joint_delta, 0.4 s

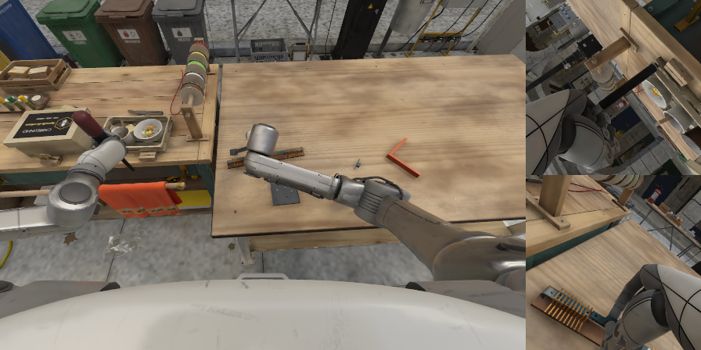R joints 39 16 -62 94 8 -78 65, 614 37 40, 0 0 -100, 99 17 0, 0, tips 18 40 122, 19 60 123, 7 48 70, -11 46 62. L joints 18 89 -70 127 -48 -65 38, 520 458 235, 70 71 -10, -70 71 11, 0, tips 23 -67 114, 22 -45 69, 6 -43 69, -10 -39 64. Torso joints 760. Base. Head 0 58. Camera 124 3 683, 53 0 -85, 0 -100 0

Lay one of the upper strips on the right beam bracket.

R497496500493494501506501t499505499i501495497m500500500r500500500 L500502501502503502501500t501497498i499498495m500492496r499493493 B500500500
